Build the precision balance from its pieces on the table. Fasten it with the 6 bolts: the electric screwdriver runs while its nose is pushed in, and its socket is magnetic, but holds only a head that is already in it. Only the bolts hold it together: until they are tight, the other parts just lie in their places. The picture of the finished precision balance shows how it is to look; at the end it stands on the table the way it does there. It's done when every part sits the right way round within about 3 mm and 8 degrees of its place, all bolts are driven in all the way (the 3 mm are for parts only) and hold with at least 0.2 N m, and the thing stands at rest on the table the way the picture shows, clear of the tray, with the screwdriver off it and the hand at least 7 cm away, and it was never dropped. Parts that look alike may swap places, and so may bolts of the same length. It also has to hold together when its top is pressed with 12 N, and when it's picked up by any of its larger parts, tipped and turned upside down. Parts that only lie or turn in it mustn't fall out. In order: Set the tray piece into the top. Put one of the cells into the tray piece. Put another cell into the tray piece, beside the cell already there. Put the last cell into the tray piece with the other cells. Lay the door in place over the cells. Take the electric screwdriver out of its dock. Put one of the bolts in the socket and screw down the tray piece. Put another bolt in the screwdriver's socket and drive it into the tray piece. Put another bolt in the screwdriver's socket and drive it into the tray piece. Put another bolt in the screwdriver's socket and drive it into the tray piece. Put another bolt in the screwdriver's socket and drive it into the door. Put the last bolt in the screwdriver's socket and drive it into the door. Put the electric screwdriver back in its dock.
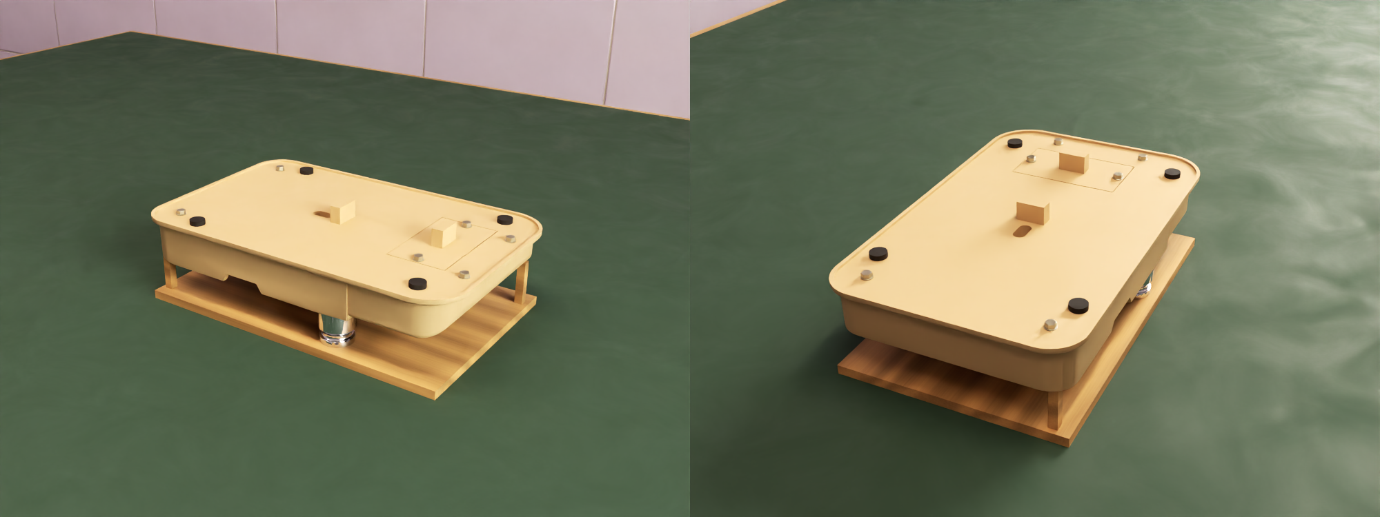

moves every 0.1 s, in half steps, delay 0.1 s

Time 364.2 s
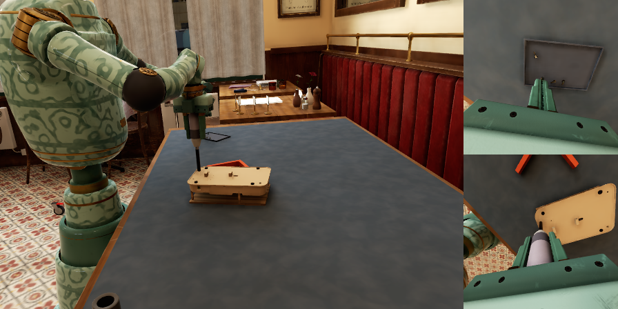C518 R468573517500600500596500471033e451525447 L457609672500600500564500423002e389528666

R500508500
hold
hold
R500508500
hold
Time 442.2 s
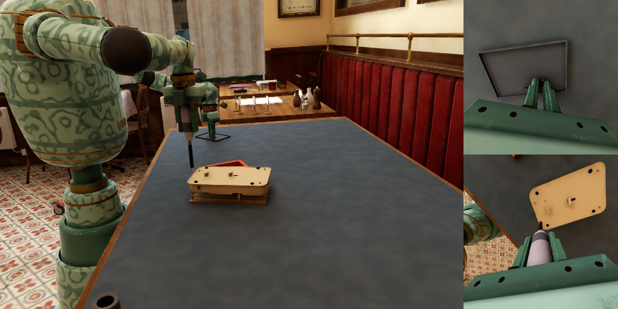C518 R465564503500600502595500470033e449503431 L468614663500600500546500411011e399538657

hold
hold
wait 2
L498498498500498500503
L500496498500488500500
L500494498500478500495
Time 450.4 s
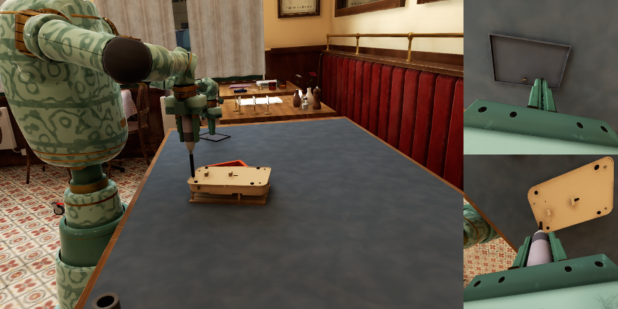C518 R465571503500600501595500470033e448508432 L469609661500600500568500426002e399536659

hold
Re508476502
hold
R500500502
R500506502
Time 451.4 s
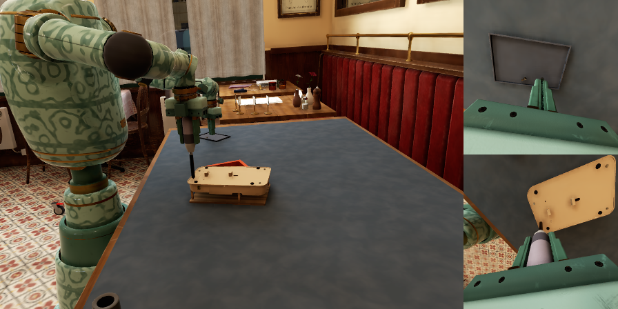C518 R465572503500600501595501470033e449506432 L469609661500600500568500426002e399536659

R498508502
hold
hold
R500506500
hold
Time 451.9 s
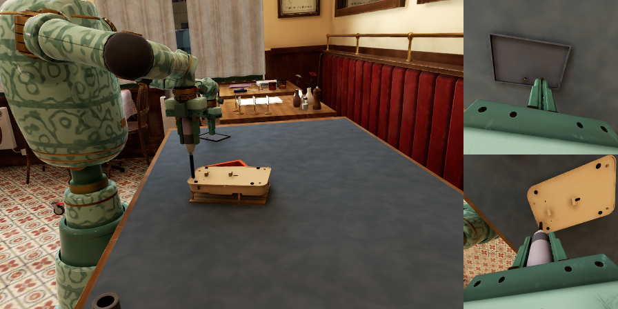C518 R465573503500600501595500470033e449506432 L469609661500600500568500426002e399536659

R500508500
hold
hold
hold
hold
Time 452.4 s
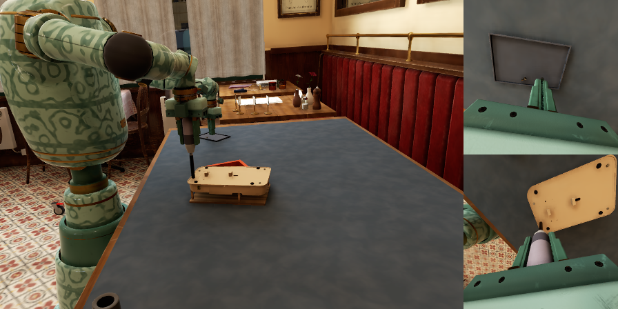C518 R465573503500600501595501470033e449506432 L469609661500600500568500426002e399536659

R500508502
hold
hold
R498508500
hold
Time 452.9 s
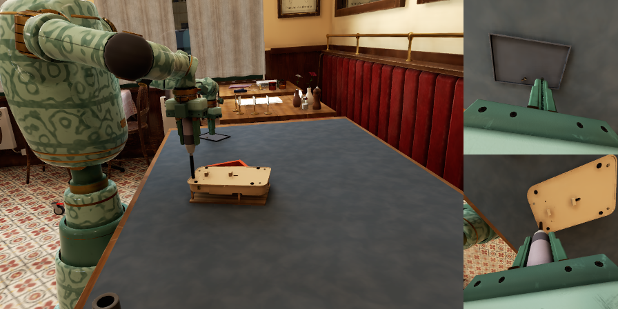C518 R465573503500600501595500470033e449506433 L469609661500600500568500426002e399536659

hold
hold
R500508500
hold
hold
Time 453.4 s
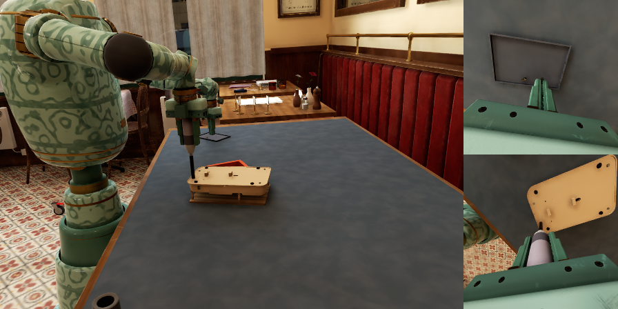C518 R465573503500600501595500470033e449506432 L469609661500600500568500426002e399536659

R500508502
hold
hold
R500508500
hold
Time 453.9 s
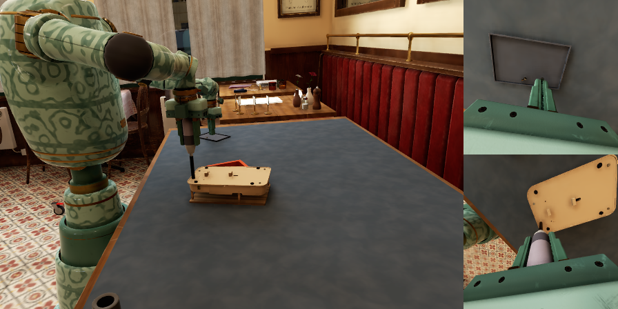C518 R465573503500600501595500470033e449506433 L469609661500600500568500426002e399536659

hold
hold
Re504486502
hold
hold
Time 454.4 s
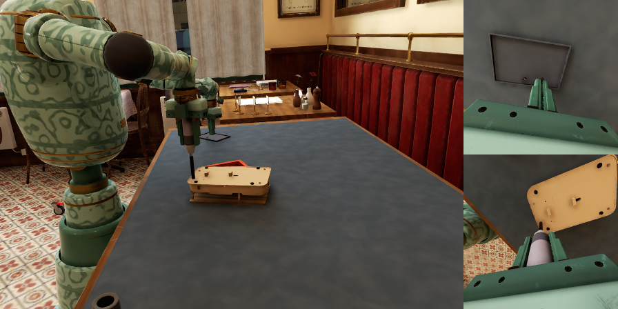C518 R465573503500600501595500470033e450505433 L469609661500600500568500426002e399536659

hold
hold
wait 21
L500498498500496500500
R498506498 L502494494498484500500
R498502494506500500500 L503490488498470500500
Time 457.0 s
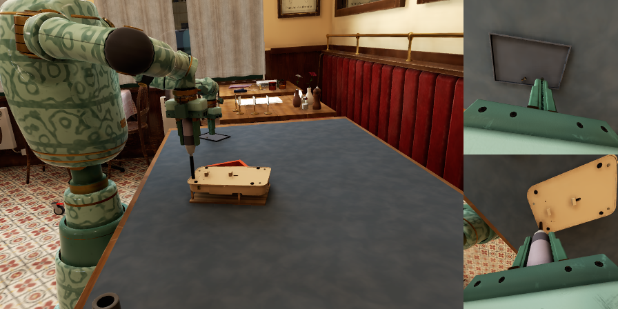C518 R465573503500600501595501470033e450504433 L469609661500600500568500427002e399536659

R500500490510500500500 L503486478496456500500
R501500486514500501500 L503484470494446502500
R501500482518500501500 L508484464492438504500
R501502478522500501500 L510484458490432506500
R499504476526500501500 L508486450488430505500
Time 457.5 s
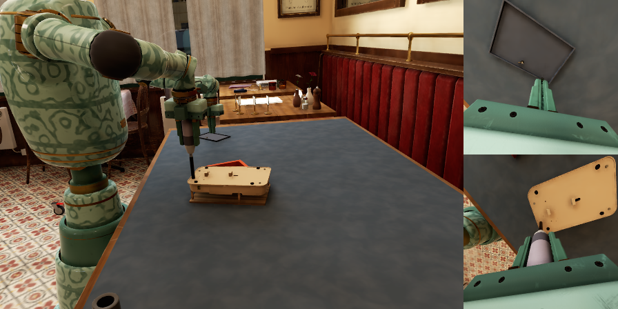C518 R465573500499599512595504470033e444505425 L470605655500600495593498463002e399536659

R499506474530502501500 L507486442486430507500
R499508472530500501500 L507486436484430509500
R499506472526500501500 L507486434483430513500
R499504476518502501500 L507488432481432515500
R501498482512500501500 L507490430479434515500
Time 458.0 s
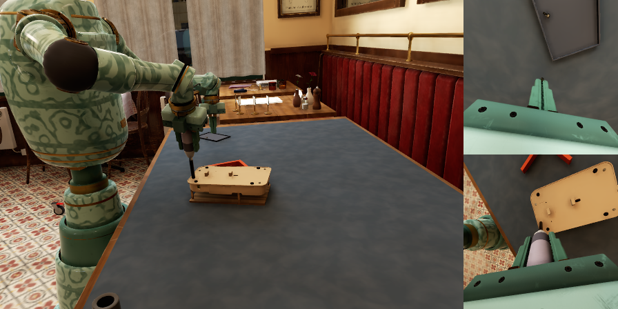C518 R465574493498592539595513473033e428508412 L472602639499598482596506528002e402537658

R503488488506498498500 L506492426477434519500e507516482
R502478498504496498500 L506492424477434521500
R506464510500492496500 L506488422477434525500
R511456525498486494500 L508484422477438527500
R520446543496480490500 L508486420475440529500
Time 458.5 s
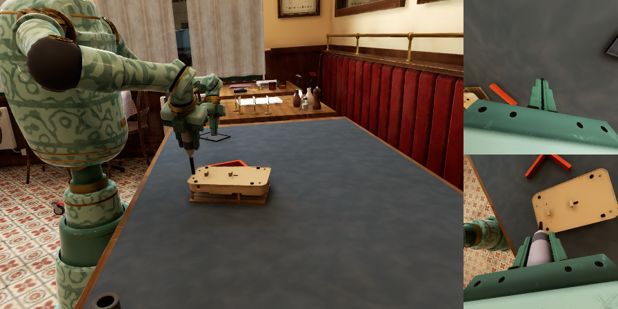C518 R466570491498589545596514477033e425506410 L474599618499592462558531575002e404540654

R527442557497476488500 L508488416475440531500
R533446572495474488500 L508488414476442535500
R534454584495474488500 L508486414476444539500
R534468590495474486500 L506488414476444541500
R532482590495474486500 L504488418476446541500
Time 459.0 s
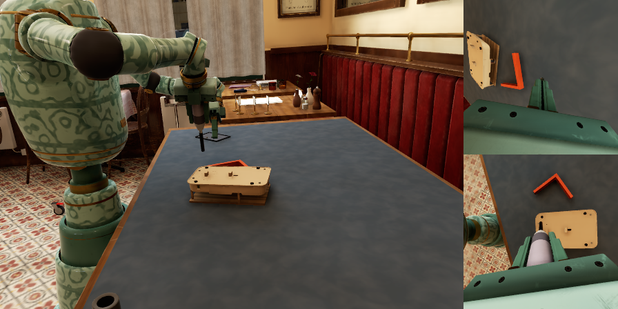C518 R474556508498592540600503499033e441503422 L477595595498581442498558581002e409544649

R526494583497476488500 L504490416478448545500
R521502569496482492500 L508492416480450547500e514522465
R516510553498488494500 L510492420480450549500
R510514535500492494500 L507492428482452551500
R503508516 L505492428483454553500
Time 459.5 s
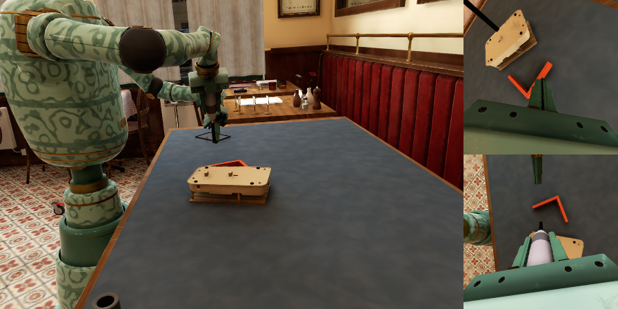C518 R481555529499593536598494518033e455504441 L479593573499567426437557553002e412549641

R500502504 L507492428485456553500
R500498498500500500500 L509492428487458553500
L509494430490462552500
R498498500 L507496438492470542500
L505500446494476534500
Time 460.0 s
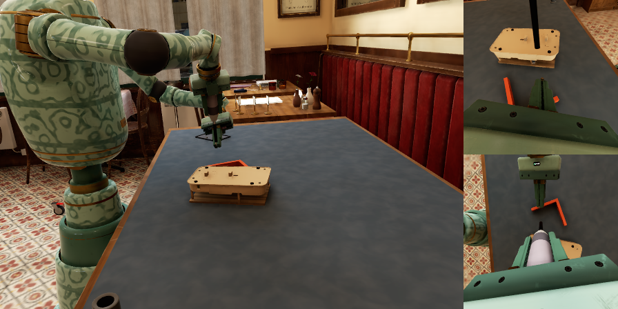C518 R481557531499593536598493520033e456505443 L481592553499556417403519514002e418551632

L502502456497482524500
L502500466499490514500
L501498482500494506500
L500500496500498502500
hold
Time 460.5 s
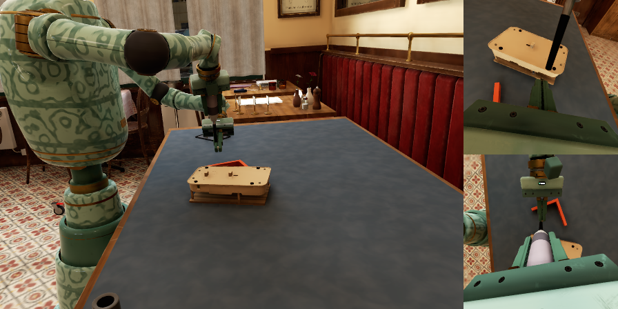C518 R481557531499593536598493520033e456505443 L482592543500554416400500500002e421552626

hold
hold
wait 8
R500498500
R502504502
R504510504
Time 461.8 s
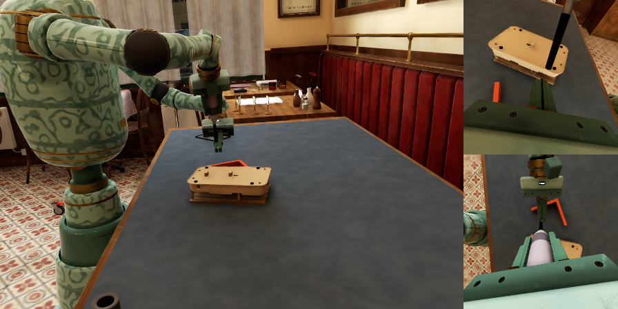C518 R482557531499593536598493520033e456505443 L482592543500554416400500500002e421552626

R504512504
R502512504
R500510504
R500508504
R502504504 L498498500
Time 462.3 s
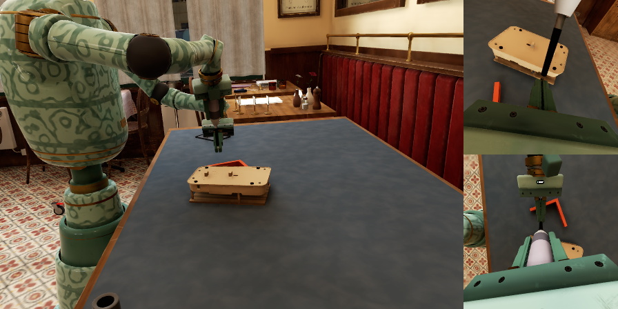C518 R482561532499593536598493520033e456507445 L482592543500554416400500500002e421552626

R500502502
hold
R498498500
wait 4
R498498502
R498500502
hold
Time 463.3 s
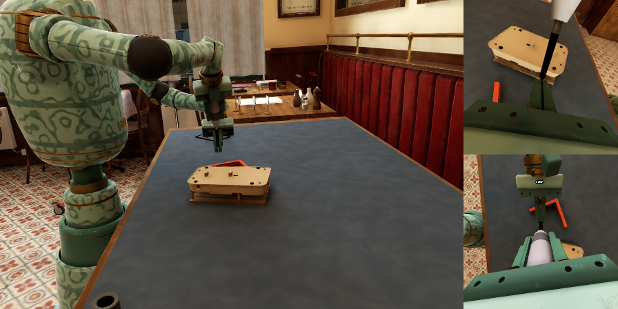C518 R483562533499593536598493520033e456508446 L482592543500554416400500500002e421552626

R498500500
R498502498
hold
R502502500
R502500502
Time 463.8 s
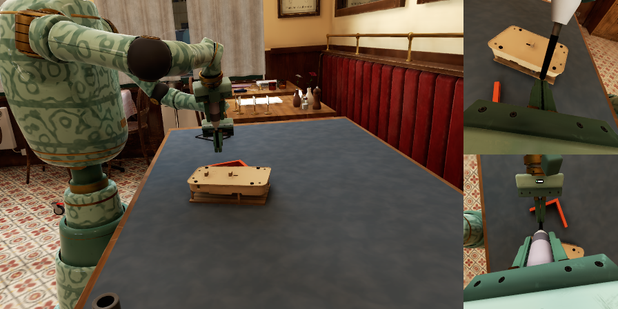C518 R483562533499593536598493520033e456508445 L482592543500554416400500500002e421552626

R500500504
hold
R496500502
R496498500502518508500
R498500500501548520500
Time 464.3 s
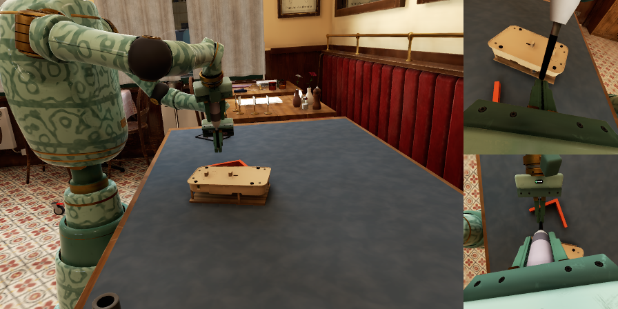C518 R483562533499593536598493520033e456508446 L482592543500554416400500500002e421552626

R500500500499568526500
R500500500499572528500
R502500500501572528500
R502500498501572528500
R502500498499572528500
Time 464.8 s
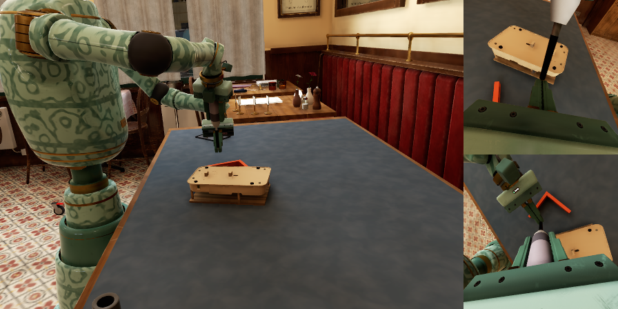C518 R483563533499593536594513469033e457506446 L482592543500554416400500500001e421552626

R500500500499572528500
R500498502499554520500
R498498502500524508500
hold
hold
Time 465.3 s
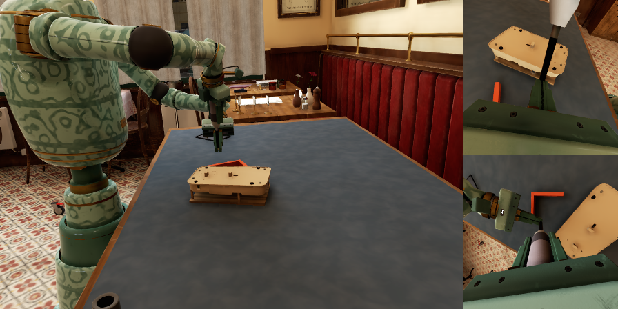C518 R483563532499593536556530423033e457503446 L482592543500554416400500500001e421552626

hold
hold
hold
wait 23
L498500498500500500515
L498500498500500500506
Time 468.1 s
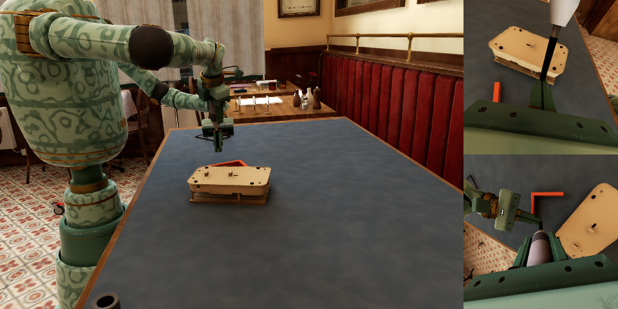C518 R483563532499593536557530423033e457503446 L482592543500554416400500500001e421552626

R500496500 L500500500500500500503
hold
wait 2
L498498500
hold
R498496498 L498500502
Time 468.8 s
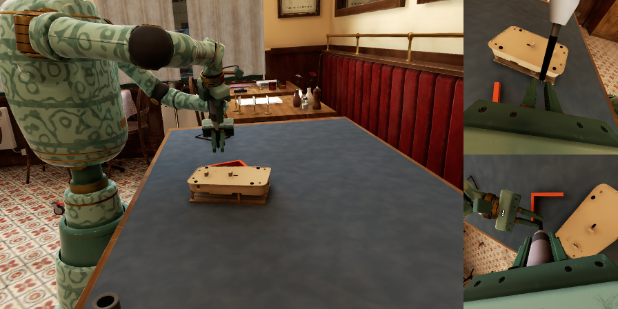C518 R484563532499593536557530423033e457503446 L482592543500554416400500500016e421552626

R498494498 L498498506500500498500
R498492496 L497496514500502494500
R498488494500496498500 L499496522501508488500
R497484488500488496500 L499496530501516480500
R495478476500478492500 L496494536504522468500
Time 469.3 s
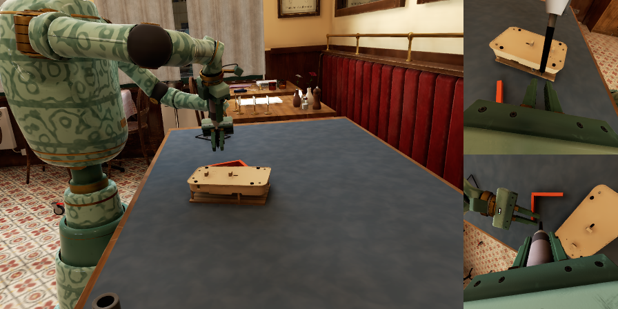C518 R483561531499593536559529425033e457502445 L482592547500554416400506504016e420552628

R492478464501468488500 L492494542504528458500
R484480447497456484500 L492496544506534450500e481502517
R477486435489448483500 L492498546507538444500
R474496421481450485500 L492498548509542444500
R470508416473456489500 L490500552513544445500
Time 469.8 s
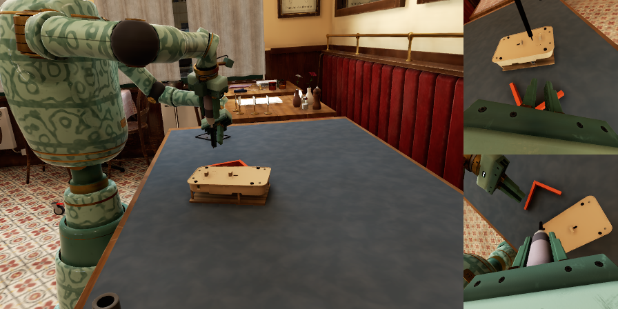C518 R480557520499595533583519447033e452500436 L481591557500558418414542530016e415552633

R472518425468466493500 L490502552513544445500
R477522437468478495500 L489504556515546447500
R482524451472488497500 L491506560516546449500
R486518465480496499500 L491506564516548451500
R493508482490500500500 L489508568518550453500
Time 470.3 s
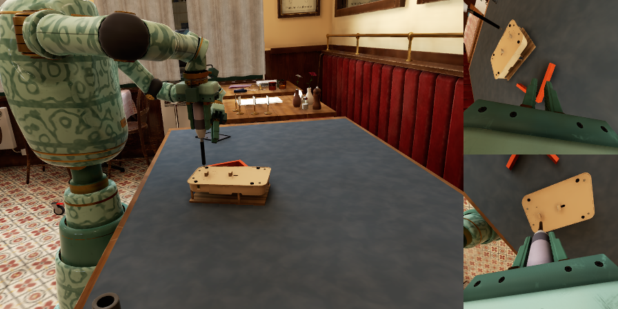C518 R474562501500600505595502470033e449497430 L478592574500569428471569566016e412549640

L487508569518552453500
L487510571520554455500
L487510571520554459500
L486508575520554461500e481488521
R498498500 L488508578522556461500
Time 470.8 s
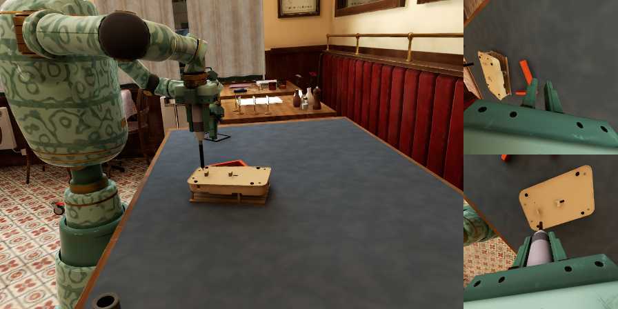C518 R473563499500600503595501470033e449497430 L475594593499581442535555576016e407545648

L490510576522558465500
L490512576522560467500
L488512578521562469500
L486510577521562473500
L484512577521564475500
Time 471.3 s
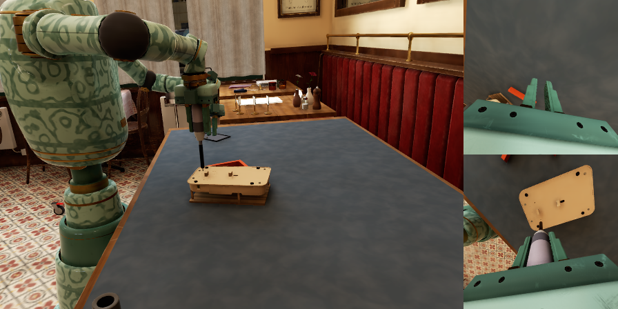C518 R473563499500600503595501470033e449497430 L472597614499592460585522548016e403542653

L486512575521564477500
L489512574521566479500e484496509
L489512572519566481500
L487510569519568483500
L487510567519568487500
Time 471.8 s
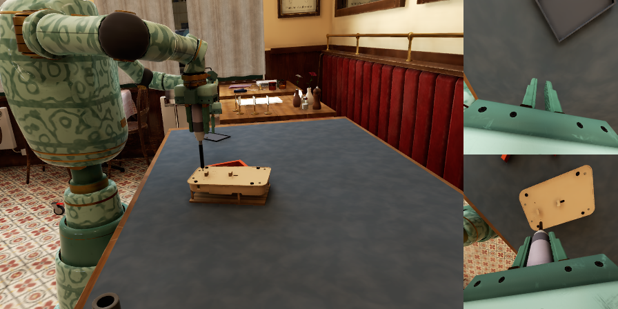C518 R473563499500600503595501470033e449497430 L469601635499598478600499491016e398539657

L489510564517568489500
L489512562514570491500
L489514560514572491500
L489516556512570493500
L487516553510568494500
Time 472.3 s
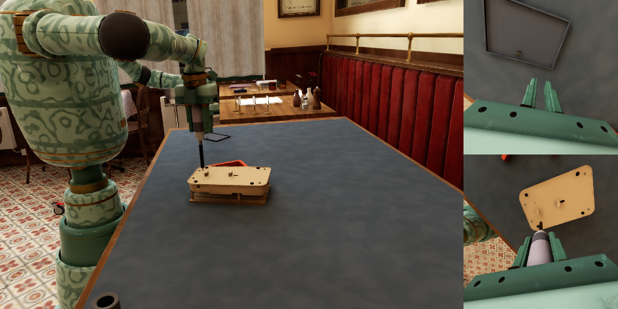C518 R473563499500600503595501470033e449497430 L466604650499600492577495436016e395537660

L488518551508564496500
L490520548506556498500
L492518540506546498500
L495518532504534498500
L495516524502520498500
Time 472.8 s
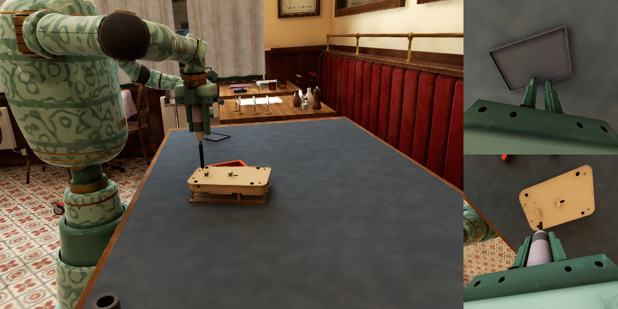C518 R473563499500600503595501470033e449497430 L463609663499600499531499405016e394536661

hold
L498500504500502500500
hold
hold
hold
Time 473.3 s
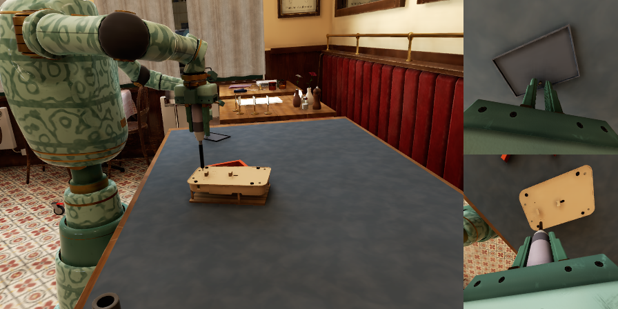C518 R473563499500600503595501470033e449497430 L463611667500600500522500402016e393536660

hold
hold
hold
hold
hold
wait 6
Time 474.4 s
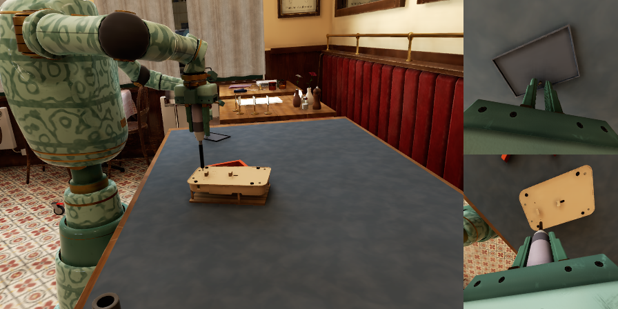C518 R473563499500600503595501470033e449497430 L463611667500600500522500402016e393536660

hold
L500500500500502500495
L502502500500506500500
L502504500502508498500
L502506502502506498500
L500508502500504500500
L500508502
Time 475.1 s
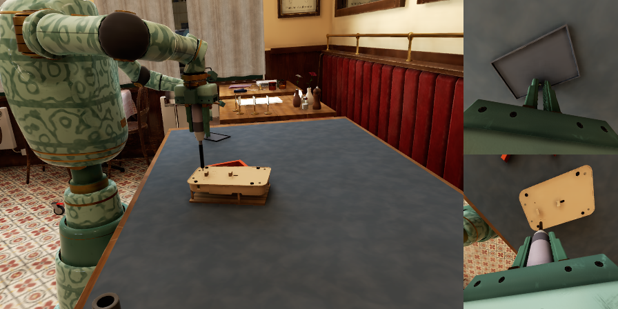C518 R473563499500600503595501470033e449497430 L463612667500600501518500402011e394537660

L500506502500502500500
L500506500
L500504500
L500504500
hold
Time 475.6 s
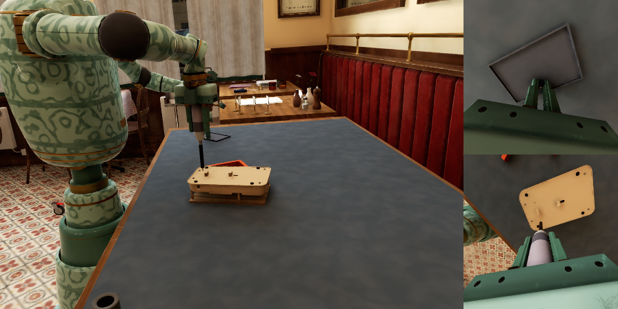C518 R473563499500600503595501470033e449497430 L463614667500600500516500401011e395538659

L500502498
hold
L500500500
hold
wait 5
L498500500500500500496
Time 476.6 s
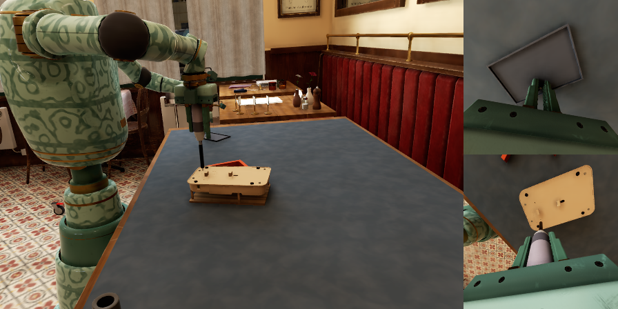C518 R473563499500600503595501470033e449497430 L463615667500600500516500401011e395538659

hold
hold
hold
hold
hold
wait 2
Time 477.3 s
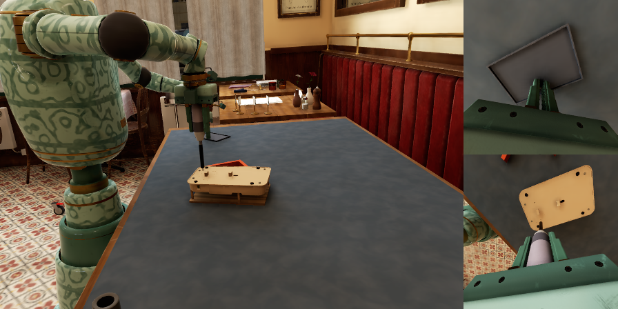C518 R473563499500600503595501470033e449497430 L463615667500600500516500401006e395538659

hold
hold
hold
hold
hold
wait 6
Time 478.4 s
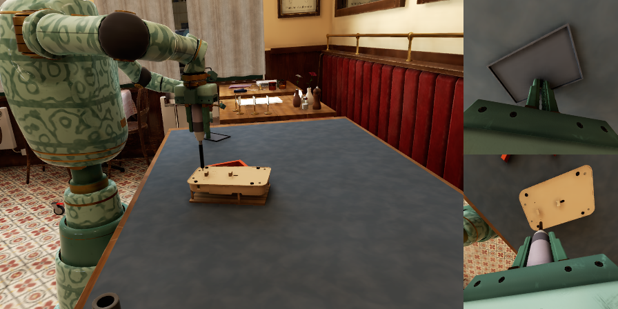C518 R473563499500600503595501470033e449497430 L463615667500600500516500401006e395538659

hold
hold
hold
hold
hold
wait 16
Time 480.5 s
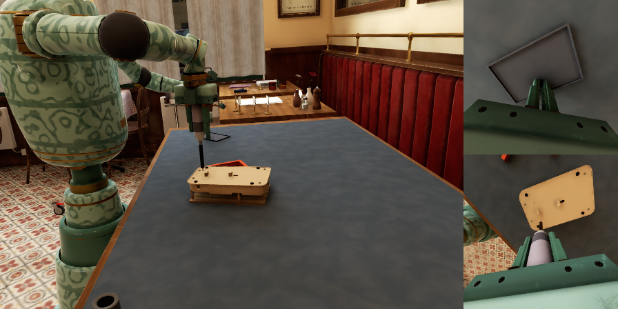C518 R473563499500600503595501470033e449497430 L463615667500600500516500401006e395538659

hold
hold
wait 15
L500498502
L502498504
L504496504
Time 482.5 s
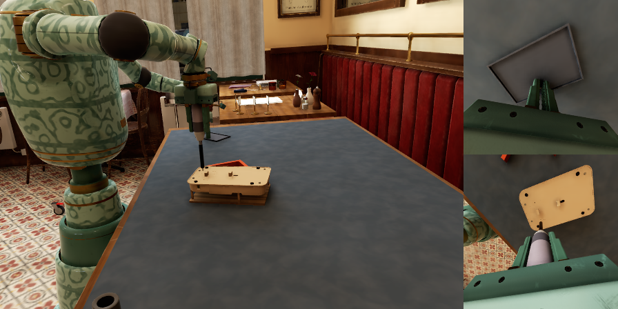C518 R473563499500600503595501470033e449497430 L463614667500600500516500401006e395538659

L506496506
L508496510
L510500510
L508502510
L506502506500500500505
